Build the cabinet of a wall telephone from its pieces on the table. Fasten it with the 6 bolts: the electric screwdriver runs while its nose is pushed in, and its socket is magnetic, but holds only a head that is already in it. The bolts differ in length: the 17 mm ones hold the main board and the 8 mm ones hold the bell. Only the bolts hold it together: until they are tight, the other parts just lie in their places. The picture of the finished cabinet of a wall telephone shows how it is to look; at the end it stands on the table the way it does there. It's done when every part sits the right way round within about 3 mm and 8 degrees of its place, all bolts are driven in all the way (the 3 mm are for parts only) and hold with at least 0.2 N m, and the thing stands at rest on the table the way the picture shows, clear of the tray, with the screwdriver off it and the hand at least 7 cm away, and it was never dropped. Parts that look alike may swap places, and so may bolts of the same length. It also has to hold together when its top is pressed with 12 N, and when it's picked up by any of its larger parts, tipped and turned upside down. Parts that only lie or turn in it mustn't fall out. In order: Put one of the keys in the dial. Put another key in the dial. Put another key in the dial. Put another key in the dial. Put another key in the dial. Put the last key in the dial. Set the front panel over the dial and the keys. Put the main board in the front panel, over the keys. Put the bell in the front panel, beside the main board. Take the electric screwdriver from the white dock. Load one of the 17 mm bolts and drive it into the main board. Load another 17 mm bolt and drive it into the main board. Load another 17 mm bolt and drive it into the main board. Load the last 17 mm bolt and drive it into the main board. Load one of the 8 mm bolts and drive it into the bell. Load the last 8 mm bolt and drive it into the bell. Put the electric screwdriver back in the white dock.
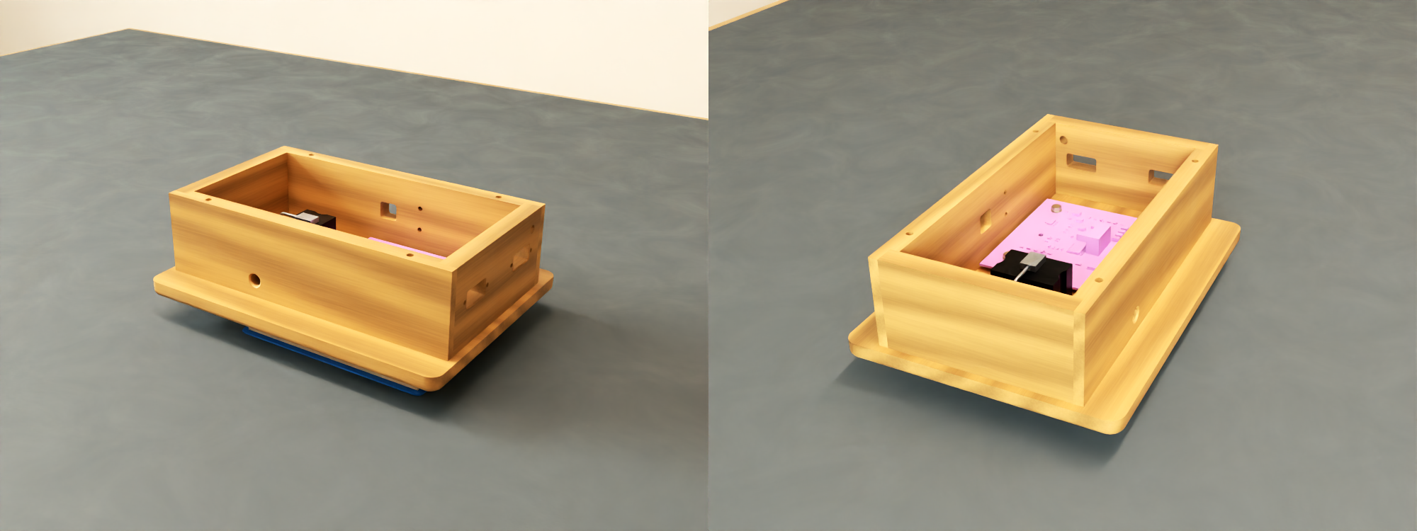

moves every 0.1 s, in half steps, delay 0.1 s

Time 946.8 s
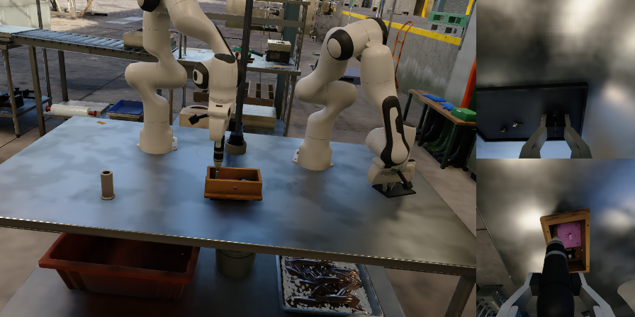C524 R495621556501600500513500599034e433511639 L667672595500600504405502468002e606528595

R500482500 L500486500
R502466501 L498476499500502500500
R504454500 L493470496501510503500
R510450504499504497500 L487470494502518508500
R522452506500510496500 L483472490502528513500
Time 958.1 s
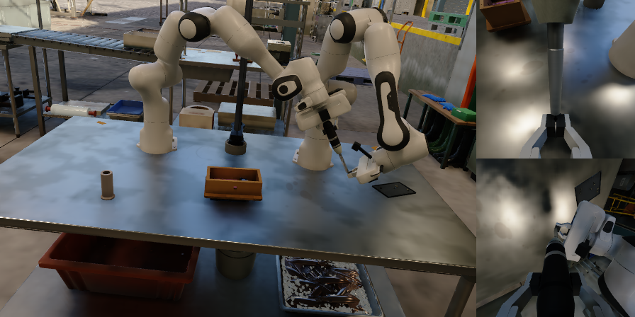C524 R596612586550585481586449501034e469531628 L619651578426562527534500594002e609519610

R504506498
R505510496
R505512496
R507514497
R505512496
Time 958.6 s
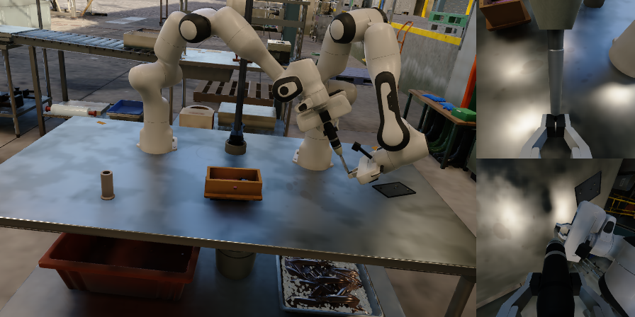C524 R597613586550584481586449501034e469532628 L619651578426562527534500594001e609519610

R502508497
R498504499
R496500500
R497500501
hold
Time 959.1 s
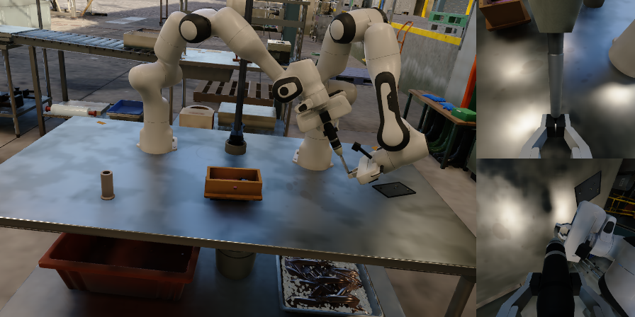C524 R597613586550584481586449501034e469531628 L619651578426562527535500594001e609519609

R501504498
hold
hold
hold
hold
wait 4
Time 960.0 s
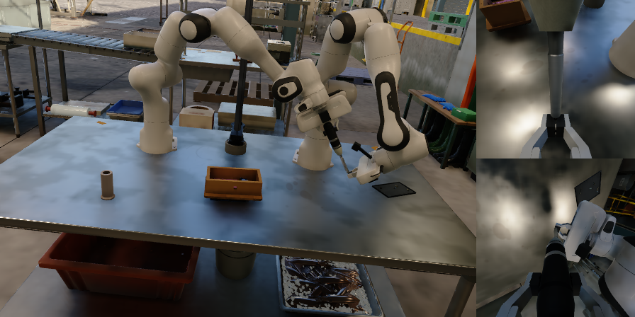C524 R597613586550584481586449501034e469531628 L619651578426562527534500594001e609519610

hold
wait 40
L499498502500500500514
L497500501500500500512
hold
L497498501
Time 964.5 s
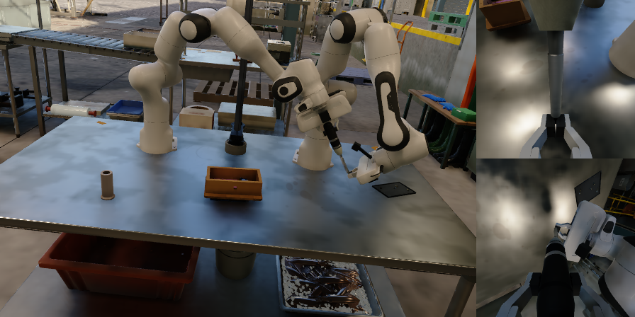C524 R597613586550584481586449501034e469531628 L619651578426562527534500594003e609519610

hold
hold
hold
hold
hold
hold
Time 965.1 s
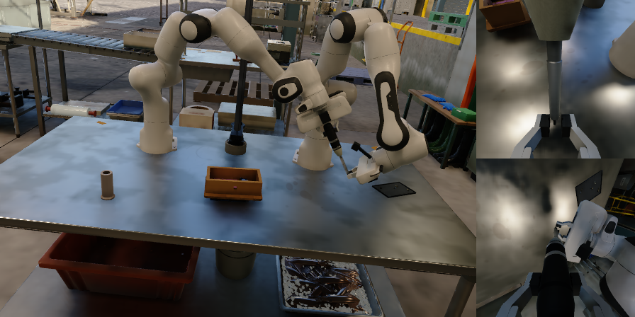C524 R597614586550584481586449501034e470532628 L618651578426562527534500594014e609518610

hold
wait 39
R496494500 L506498499
R489486503 L513492494
R480474502499498502500 L523486489502498497500
R469464500497492505500 L535484482505494491500
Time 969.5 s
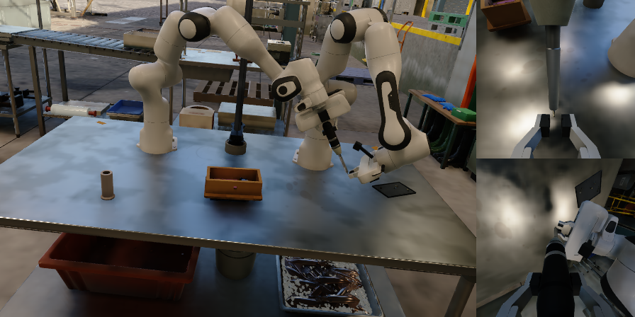C524 R595612586550584481586449501034e469531629 L620650577426562527534499594014e609518610

R455456496495488509500 L547484473508488486500
R439452493494482513500 L560486464512484481500
R424452490494476517500 L569490456515480476500e497510482
R411456488494470522500 L580494451518474471500
R402462487491466525500 L584500451519468465500
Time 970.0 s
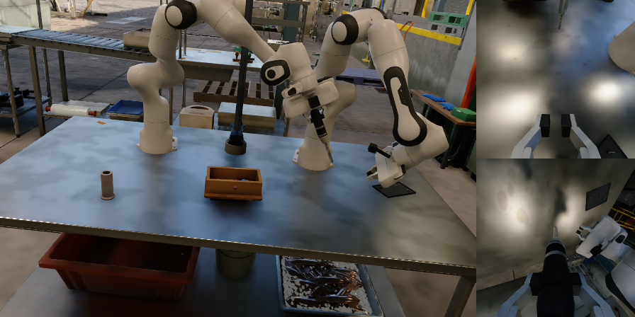C524 R579600584543589484590460518034e456521632 L636646568434571525519484597014e610519609

R398470482491464525500 L586504456519462462500
R393476479493462526500 L578508468517458461500
R390482479495462527500 L576512483516456458500
R389488481496460526500 L564518502515454457500
R391498482499460525500 L552522523512450458500
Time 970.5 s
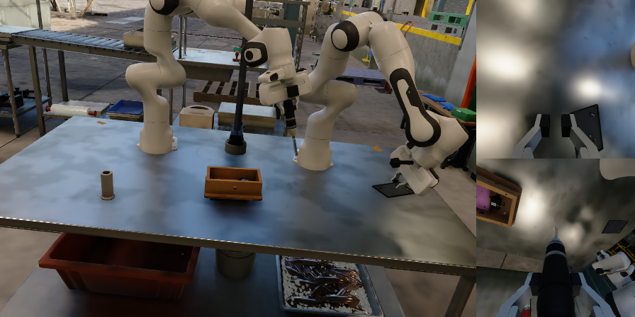C524 R551594580527596490583482552034e442512642 L658648560455588518473468591014e609522603

R392508481500460523500 L538526545508448460500e478490512
R390516479500460523500 L525528562507450462500
R397524481501462522500 L513532578503452464500
R409532484502466520500 L502534588501454468500
R426542487503472518500 L493534592499458471500
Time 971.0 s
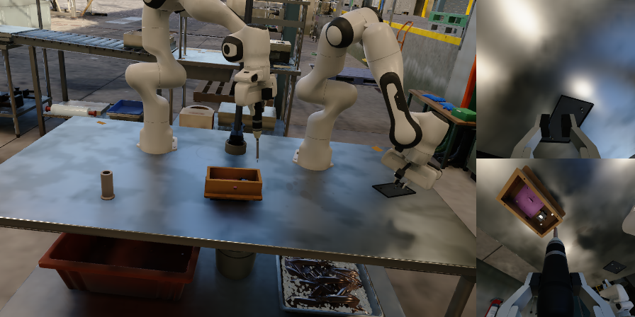C524 R523598574510599496560497580034e434509652 L666655575482598508425481564014e604520607

R442550490503478514500 L486536588498464473500
R458556495504484509500 L487536579499468478500
R474554496501492506500 L489538568498474485500
R486546496501496503500 L492536554497482489500
R494538499 L495534539500488493500
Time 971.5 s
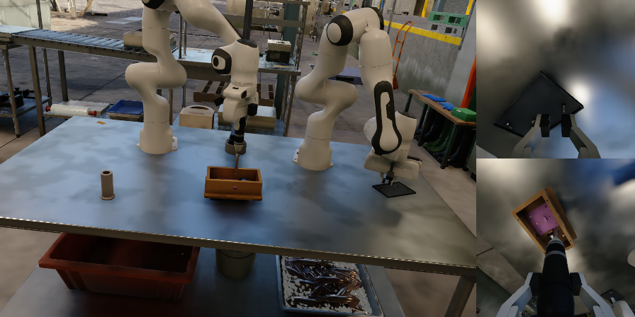C524 R512611573501600499546501589034e433510649 L663665595500600503407499538014e606519608

R500526500 L496530526502494497500
R502512501 L497526512501498498500
L499518502
L500510500
hold
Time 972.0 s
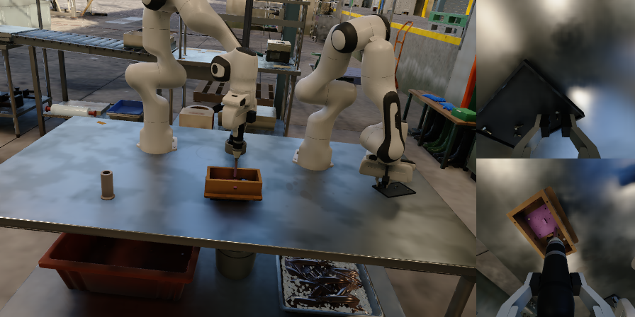C524 R511616572500600499546500589034e435510646 L663671599503600503406502534014e610524601

hold
hold
hold
hold
hold
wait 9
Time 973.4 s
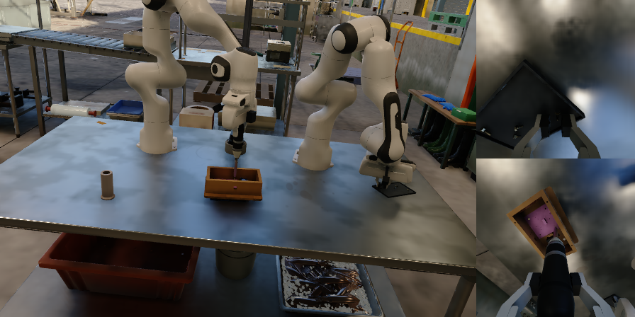C524 R511616572500600499546500589034e435510646 L663671599503600503406502534014e610525600

hold
hold
hold
hold
hold
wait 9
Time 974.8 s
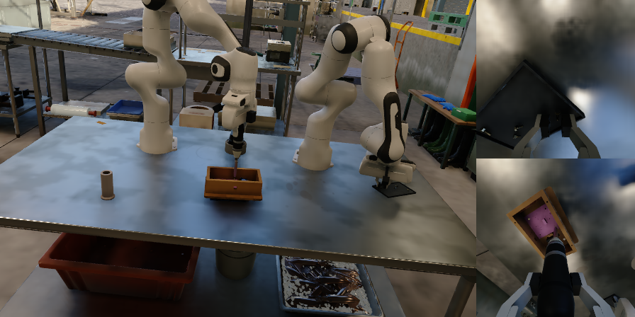C524 R511616572501600499546500589034e435510646 L663671599503600503406502534014e610525600

hold
hold
hold
hold
hold
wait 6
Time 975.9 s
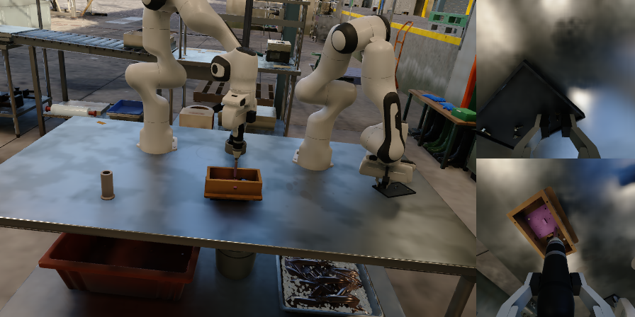C524 R511616572500600499546500589034e435510646 L663671599503600503406502534014e610525600

hold
hold
R499500502
R496500502
R497500501
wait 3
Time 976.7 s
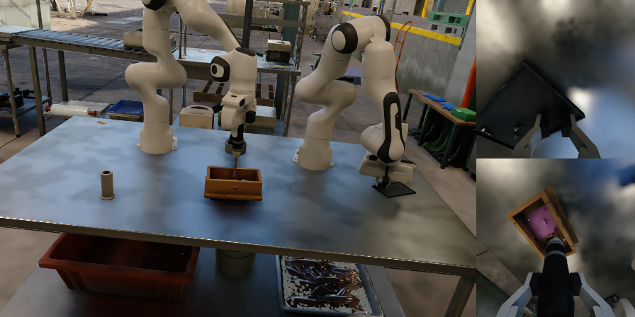C524 R511617573501600499546500589034e435510646 L663671599503600503406502534014e610525600

hold
hold
hold
hold
R502498501
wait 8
R500500500
R500502500
R500502500
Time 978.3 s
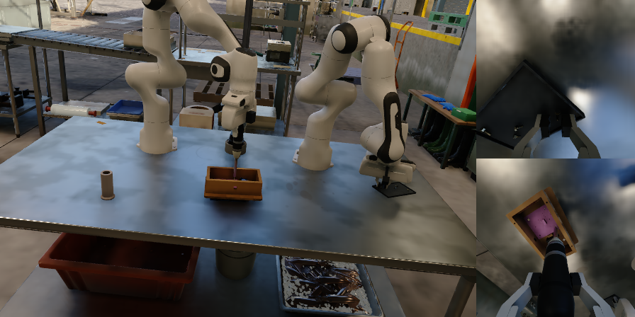C524 R511617573501600499546500589034e435510646 L663671599503600503406502534014e610525600

R500502500
R500502500
R499504502
R500504500
hold
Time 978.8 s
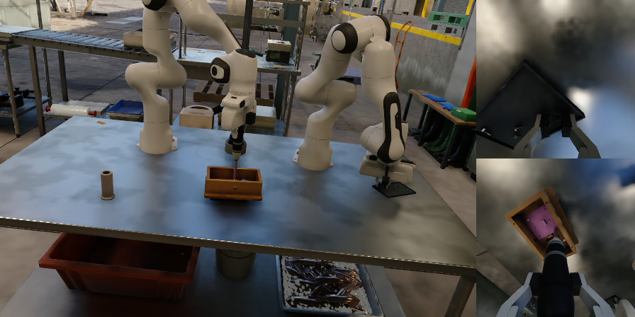C524 R511618573500600499546500589034e435510646 L663671599503600503406502534014e610525600

R500500500
hold
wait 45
R500500500
R500502500
R500502500
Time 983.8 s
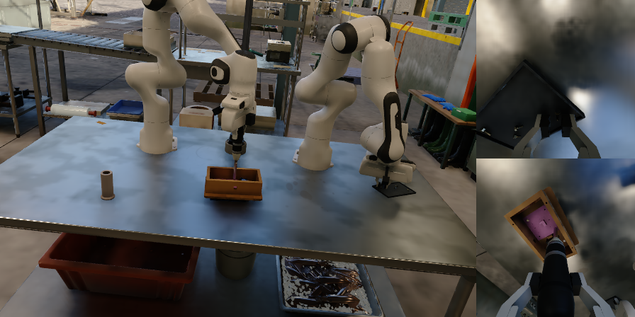C524 R511619573500600499546500589034e435510645 L663671599503600503406502534014e610525600

R500502500
R500502500
R502502501
R502502501
hold
